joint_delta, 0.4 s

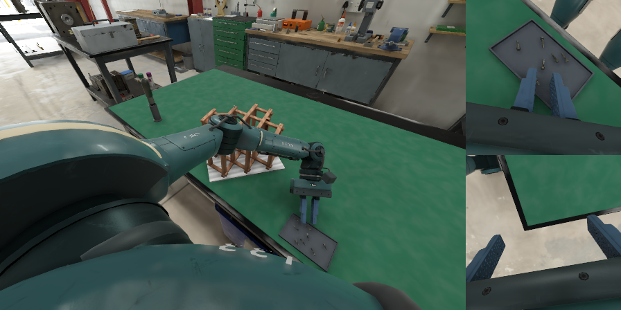R joints 116 65 -105 115 -77 93 -41, 398 -290 270, 0 0 -100, 100 0 0, 110. L joints 69 16 -95 56 -53 86 -114, 419 30 39, -63 -43 -64, -57 82 0, 19. Torso joints 381. Base. Head 41 45. Camera 91 53 551, 54 46 -71, 65 -76 0

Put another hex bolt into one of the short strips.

R500499500501498501502500 L486516496566488444544495 B500500500 E499500
